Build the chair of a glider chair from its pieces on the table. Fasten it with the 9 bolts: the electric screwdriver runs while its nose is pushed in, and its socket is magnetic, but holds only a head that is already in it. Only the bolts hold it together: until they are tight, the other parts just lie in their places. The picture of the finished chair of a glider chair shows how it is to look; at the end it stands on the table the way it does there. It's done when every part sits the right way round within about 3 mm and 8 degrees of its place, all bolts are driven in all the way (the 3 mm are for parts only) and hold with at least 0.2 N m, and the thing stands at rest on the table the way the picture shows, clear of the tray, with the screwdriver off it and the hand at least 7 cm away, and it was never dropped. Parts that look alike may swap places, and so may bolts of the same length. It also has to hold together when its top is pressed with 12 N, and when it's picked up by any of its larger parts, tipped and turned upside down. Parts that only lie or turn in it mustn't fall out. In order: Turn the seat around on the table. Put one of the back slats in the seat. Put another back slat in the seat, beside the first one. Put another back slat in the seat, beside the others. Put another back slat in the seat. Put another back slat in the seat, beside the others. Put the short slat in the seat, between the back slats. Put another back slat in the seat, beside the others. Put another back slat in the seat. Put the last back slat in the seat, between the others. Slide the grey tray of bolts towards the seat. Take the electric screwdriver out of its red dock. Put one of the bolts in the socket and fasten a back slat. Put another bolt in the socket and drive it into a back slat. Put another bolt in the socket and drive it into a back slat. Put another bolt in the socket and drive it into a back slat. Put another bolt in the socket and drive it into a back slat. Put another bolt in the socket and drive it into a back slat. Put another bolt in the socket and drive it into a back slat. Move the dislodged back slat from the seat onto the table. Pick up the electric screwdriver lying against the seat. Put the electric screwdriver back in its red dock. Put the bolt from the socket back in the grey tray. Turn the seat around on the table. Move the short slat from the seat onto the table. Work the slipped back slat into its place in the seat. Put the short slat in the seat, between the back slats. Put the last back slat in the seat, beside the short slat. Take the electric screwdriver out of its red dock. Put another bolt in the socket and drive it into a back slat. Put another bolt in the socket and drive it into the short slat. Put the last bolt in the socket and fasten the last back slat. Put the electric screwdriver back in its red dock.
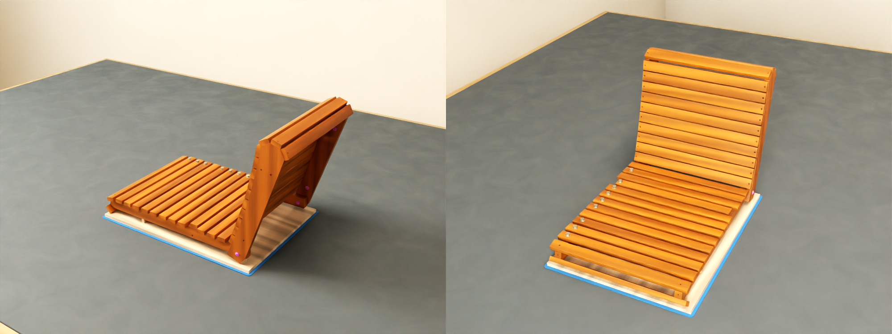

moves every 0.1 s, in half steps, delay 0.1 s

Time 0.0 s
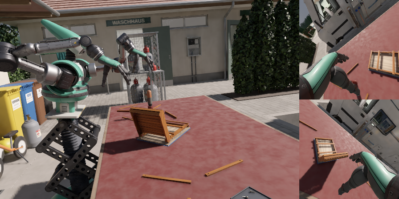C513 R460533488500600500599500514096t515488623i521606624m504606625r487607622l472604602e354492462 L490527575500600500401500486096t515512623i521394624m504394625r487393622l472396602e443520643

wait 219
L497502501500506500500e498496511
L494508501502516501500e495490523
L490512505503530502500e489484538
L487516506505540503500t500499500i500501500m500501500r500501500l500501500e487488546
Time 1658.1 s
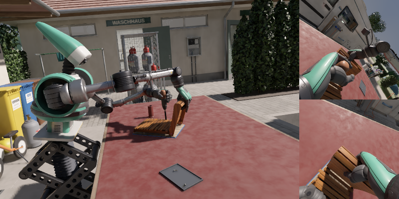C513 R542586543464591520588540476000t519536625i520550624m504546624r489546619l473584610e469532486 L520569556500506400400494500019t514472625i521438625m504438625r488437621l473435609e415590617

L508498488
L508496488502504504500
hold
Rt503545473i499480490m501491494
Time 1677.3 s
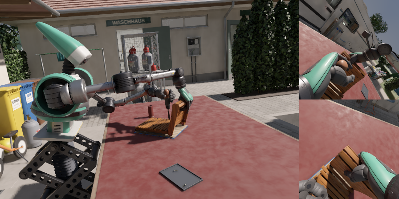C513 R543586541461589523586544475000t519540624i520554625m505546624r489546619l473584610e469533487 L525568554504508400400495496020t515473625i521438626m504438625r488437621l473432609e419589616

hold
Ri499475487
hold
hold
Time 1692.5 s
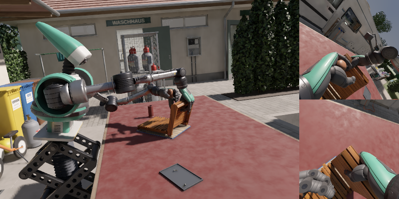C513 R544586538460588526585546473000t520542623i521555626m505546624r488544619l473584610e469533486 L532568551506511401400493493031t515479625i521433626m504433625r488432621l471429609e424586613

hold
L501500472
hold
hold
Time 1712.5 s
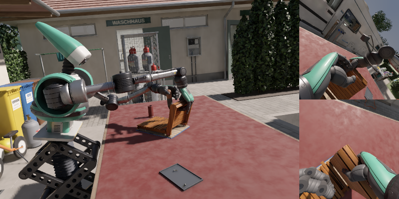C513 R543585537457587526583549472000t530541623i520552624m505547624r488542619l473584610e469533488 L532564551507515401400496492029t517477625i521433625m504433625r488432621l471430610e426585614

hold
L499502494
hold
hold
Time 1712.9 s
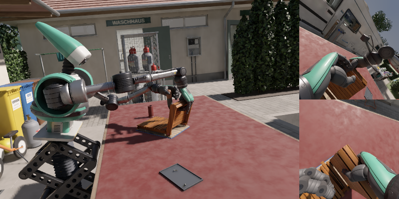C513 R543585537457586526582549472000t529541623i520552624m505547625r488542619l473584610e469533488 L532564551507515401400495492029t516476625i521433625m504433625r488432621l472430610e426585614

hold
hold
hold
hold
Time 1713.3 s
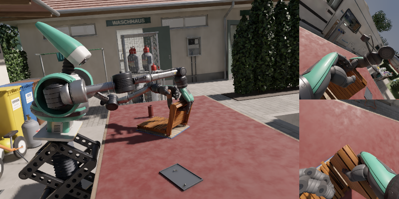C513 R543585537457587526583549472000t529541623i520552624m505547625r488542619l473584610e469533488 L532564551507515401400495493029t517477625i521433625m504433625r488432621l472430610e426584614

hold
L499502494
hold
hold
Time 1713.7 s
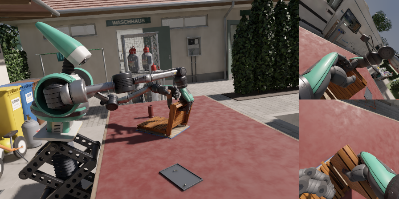C513 R543585537457587526583549472000t529541623i520552624m505547625r488542619l473584610e469533488 L532564551507515401400495493029t516477625i521433625m504433625r488432621l472430610e426585614

hold
hold
hold
hold
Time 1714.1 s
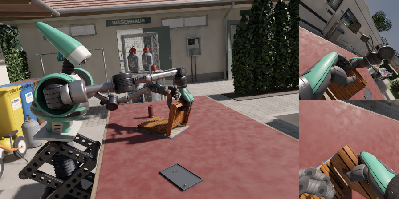C513 R543586537457587526583549472000t529542622i520551624m505547624r488542619l473584610e469533488 L532564551507515401400495493029t517477625i521433625m504433625r488432621l472430610e426585614

hold
L501500496
hold
hold
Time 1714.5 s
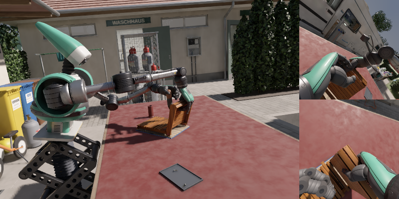C513 R543585537457586526582549472000t530542622i520551624m505547624r488542619l473584610e469533488 L532564551507515401400495493030t517477625i521433625m504433625r488432621l472430610e426584614

hold
hold
hold
hold
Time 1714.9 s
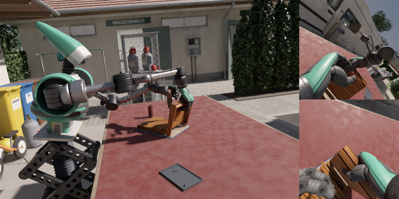C513 R543585537457587526583549472000t529541623i520551624m505547624r488542619l473584610e469533488 L532564551507515401400495492030t517477625i521433625m504433625r488432621l472430610e426584614

hold
hold
hold
hold
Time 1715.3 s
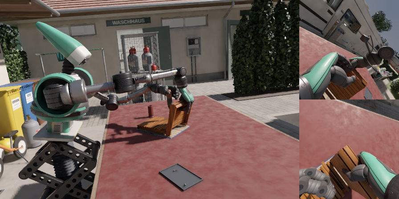C513 R543585537457586526583549472000t529541623i520551624m505547624r488542619l473584610e469533488 L532564551507515401400495492029t517477625i521433625m504433625r488432621l472430610e426584614

hold
hold
hold
hold
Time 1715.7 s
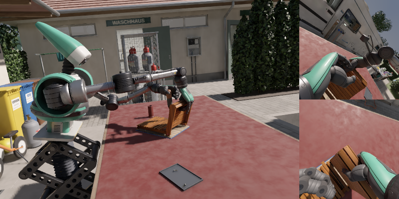C513 R542585537457587526583549472000t529542623i520552624m505547624r488542619l473584610e469533488 L532564551507515401400495492029t516477625i521433625m504433625r488432621l472430610e426584614

hold
hold
L498500496
hold
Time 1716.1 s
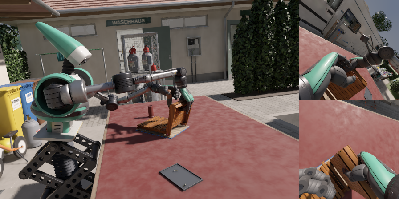C513 R543585537457586526582549472000t529542622i520552624m505547624r488542619l473584610e469533488 L532564551507515401400495493029t516477625i521433625m504433625r488432621l472430610e426584614

hold
hold
hold
hold
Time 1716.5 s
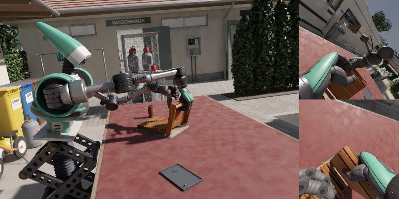C513 R543586537457587526583549472000t530542622i520551624m505547624r488542619l473584610e469533488 L532564551507514401400495493029t516477625i521433625m504433625r488432621l472430610e426584614

hold
hold
hold
hold
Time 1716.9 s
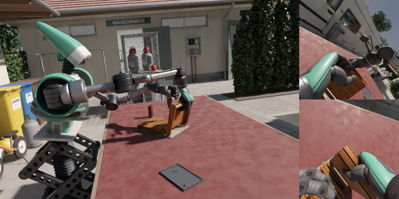C513 R543586537457587526583549472000t530542622i520551624m505547624r488542619l473584610e469533488 L532564551507514401400495493028t516476624i521433625m504433625r488432621l472430610e426585614

hold
hold
hold
hold
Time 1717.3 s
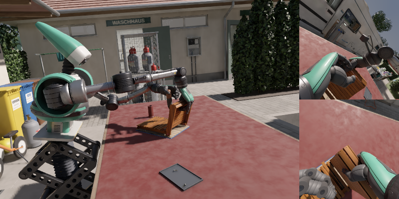C513 R543585537457587526583549472000t529542622i520551624m505547624r488542619l473584610e469533488 L532564551507514401400495493029t516476625i521433625m504433625r488432621l472430610e426584614

Rm500491494r500502500
Rm501489494r501500500
hold
Rm500490494r500501500
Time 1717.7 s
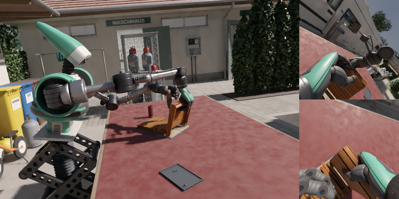C513 R542585537457586526582549472000t530541622i520551624m505548624r488543619l473584610e469533488 L532564551507515401400495493029t517476625i521433625m504433625r488432621l472430610e426584614

Rm502489493r500499500
Rm502490494
Rt494538477
hold
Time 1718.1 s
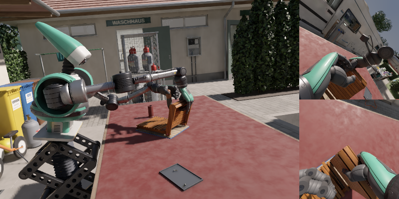C513 R542585537457586526582550472000t529542622i520552624m503547624r489542619l473584610e469533488 L532564551507515401400495493028t516476624i521433625m504433625r488432621l472430610e426584614

Rm501488493
hold
hold
hold
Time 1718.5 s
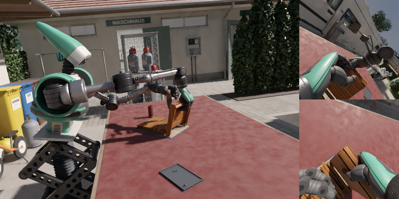C513 R542585538457586526583549472000t530542622i520552624m504547625r489541619l473584610e469533488 L532564551507515401400495493028t516476625i521433625m504433625r488432621l472430610e426584614

hold
hold
hold
hold
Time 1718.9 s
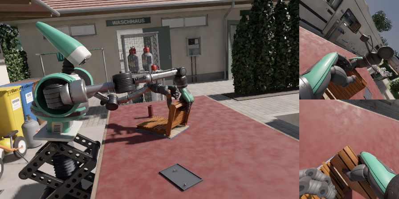C513 R542585537457586526582550472000t530542622i520551624m503547624r489541619l473584610e469533489 L532564550507514401400495493028t516476624i521433625m504433625r488432621l472430610e426584614

hold
hold
hold
Rm502490494
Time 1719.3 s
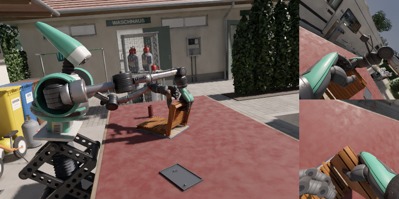C513 R542585538457586526582549472000t530542622i520551624m503546624r489541619l473584610e469533488 L532564551507514401400495493028t516475624i521433625m504433625r488432621l472430610e426584614

hold
hold
hold
hold
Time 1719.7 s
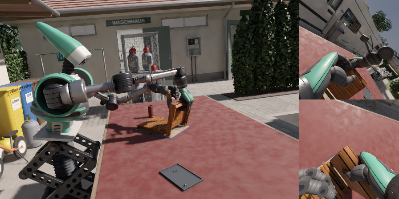C513 R543585538457587526583549473000t530542622i520551624m504547624r489541619l473584610e469533488 L532564551506514401400495493028t516476624i521433625m504433625r488432621l472430610e426584614

hold
hold
hold
Ri499479489
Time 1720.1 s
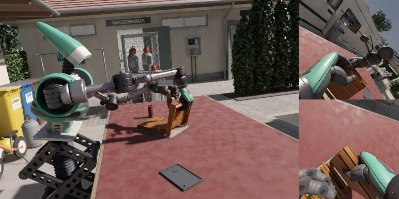C513 R543585538457586526583549473000t529541623i520551624m504547624r489541619l473584610e469533488 L532564551506514401400495493028t516476624i521433625m504433625r488432621l472430610e426584614

Ri499478489
hold
hold
hold
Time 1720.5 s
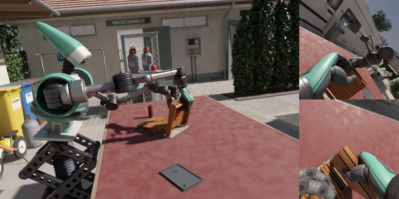C513 R543585537457587526583549472000t530542622i521551624m504546624r489541619l473584610e469533488 L532564551506514401400495493028t516476625i521433625m504433625r488432621l472430610e426584614

hold
Ri498477488
hold
hold
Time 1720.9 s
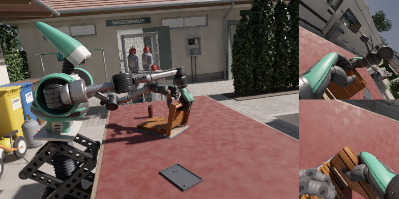C513 R543585537457587526583549472000t530542622i521551625m504546624r489541619l473584610e469533488 L532564551507514401400495493028t516476624i521433625m504433625r488432621l472430610e426584614

hold
Ri498478488
Rm501489494
hold
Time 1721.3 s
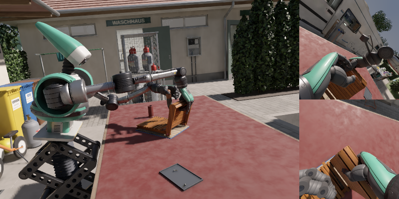C513 R542585537457586526583549472000t530542622i521552625m504546624r489541619l473584610e469533488 L532564551507514401400495493028t516476624i521433625m504433625r488432621l472430610e426584614

hold
hold
hold
hold
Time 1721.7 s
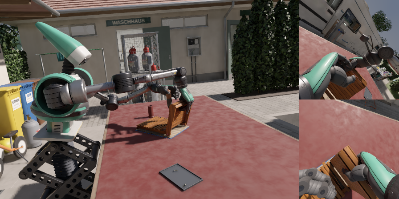C513 R543585538457586526583549472000t530542622i521552625m504546625r489541619l473584610e469533488 L532564551507514401400495493028t516476624i521433625m504433625r488432621l472430610e426584614

hold
hold
hold
hold
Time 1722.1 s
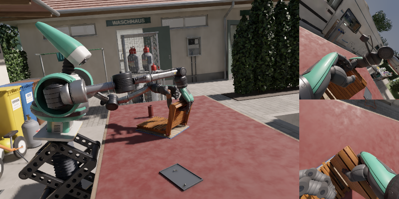C513 R543586537457586526582549472000t530541623i521552625m504546625r489541619l473584610e469533488 L532564551506514401400495493028t516476624i521433625m504433625r488432621l472430610e426584614

hold
hold
Rt493539476
hold
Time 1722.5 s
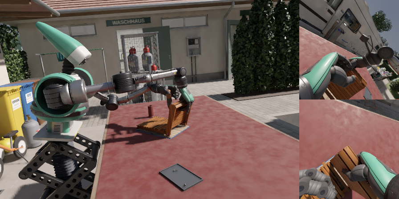C513 R543585537457587526583549472000t530541623i521552625m504546625r489541619l473584610e469533488 L532564551507514401400495493028t516476624i521433625m504433625r488432621l472430610e426584614

hold
hold
hold
hold
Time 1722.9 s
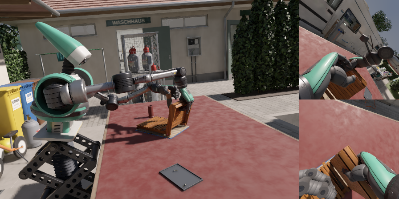C513 R543586538457587526583549472000t530541623i521551624m504546625r489541619l473584610e469533488 L532564551506514401400495493028t517476625i521433625m504433625r488432621l472430610e426584614

hold
hold
hold
hold
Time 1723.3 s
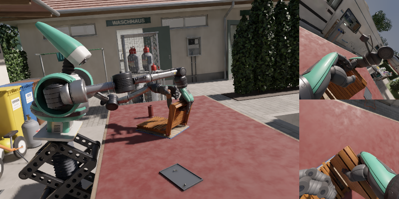C513 R543585537457587526583549472000t530541622i521551624m504546625r489541619l473584610e469533488 L532564551506514401400495493028t516476624i521433625m504433625r488432621l472430610e426584614

hold
hold
hold
hold
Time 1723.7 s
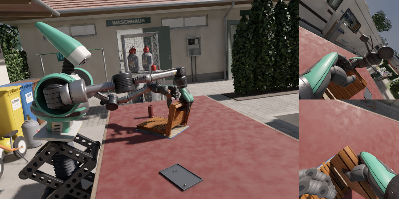C513 R542585538457587526583549472000t530542622i521552625m504546625r489541619l473584610e469533488 L532564551506514401400495493028t517476625i521433625m504433625r488432621l472430610e426584614

hold
hold
Rm501491493r500502500
Rm501490493r500500499
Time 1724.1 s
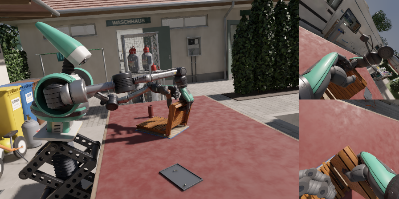C513 R542585537457586526582549472000t530541622i521552625m504546625r489541619l473584610e469533489 L532564550506515401400495493029t517476625i521433625m504433625r488432621l472430610e426584614

Ri498478489
hold
hold
hold
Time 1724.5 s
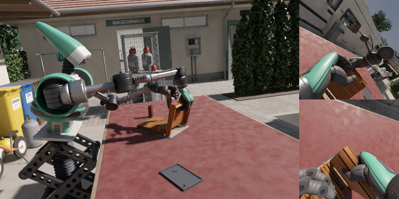C513 R542585537457587526583549472000t530542622i521551625m505546624r489542619l473584610e469533488 L532564551507515401400495493029t517476625i521433625m504433625r488432621l472430610e426584614

hold
hold
hold
hold
